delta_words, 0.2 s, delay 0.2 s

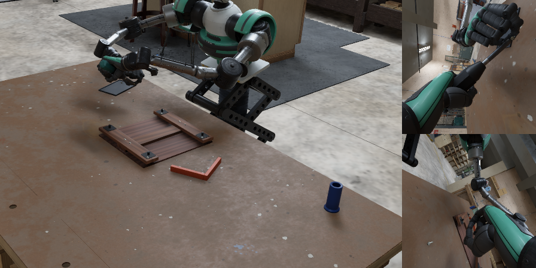R -223 866 2035, 27 76 -58, 88 -44 -17, 0, tips 18 41 106, 19 54 107, 6 44 64, -10 42 58, -21 41 52. L -338 807 1923, -65 75 -13, 47 26 -85, 0, tips 37 -65 102, 20 -36 71, 6 -34 71, -9 -29 68, -21 -28 67. Base. Camera 1714, 2 47 88, 100 -5 0

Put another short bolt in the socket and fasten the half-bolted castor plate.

R right 1 near 1 tipnear 3 ccw 4 tipright 5 open 1t500503499i501497498m500500500r500500500l500500500 L right 1 up 1 tipaway 0t498495497i502492480m500489484r499489482l498487481
